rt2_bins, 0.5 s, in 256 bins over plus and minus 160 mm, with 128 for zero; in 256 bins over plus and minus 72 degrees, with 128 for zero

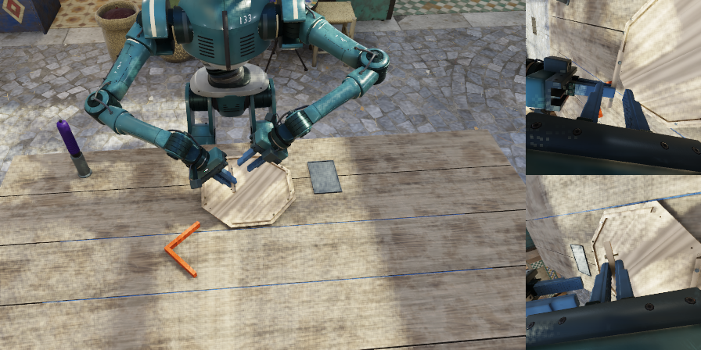R 484 -15 137, -1 63 -77, 10 -77 -63, 8. L 457 34 180, -1 -70 -71, 0 71 -70, 30. Base. Camera 1291 6 1064, -66 6 -75, 9 100 0

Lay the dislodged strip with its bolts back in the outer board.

0 122 132 137 135 133 121 255 129 123 124 128 128 128 185 128 128 128
